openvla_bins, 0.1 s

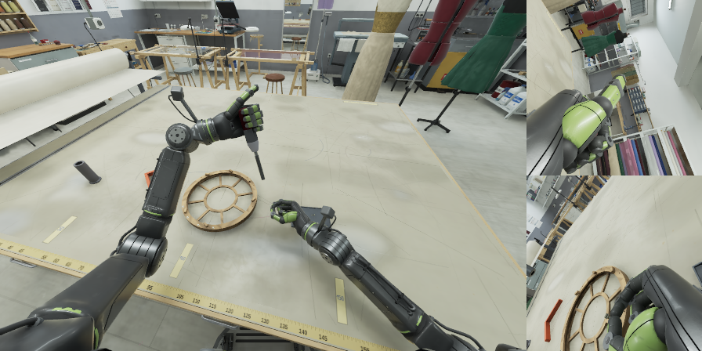R 20 110 580, -97 -7 25, 25 -48 84, 0, tips 17 41 105, 19 53 107, 6 45 62, -10 43 56, -22 42 51. L 6 -158 421, 86 1 -50, -44 51 -74, 0, tips 65 -95 79, 23 -33 65, 5 -31 66, -11 -31 67, -29 -45 76. Base. Head 0 45. Camera 1365, 0 -70 -71

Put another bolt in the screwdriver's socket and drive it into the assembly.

125 121 125 132 138 133 2 128 128 128 128 128 128 128 128 128 128 128 128 128 128 128 128 128 128 128 128 128 0 128 128 128 128 128 128 128 128 128 128 128 128 128 128 128 128 128 128 128 128
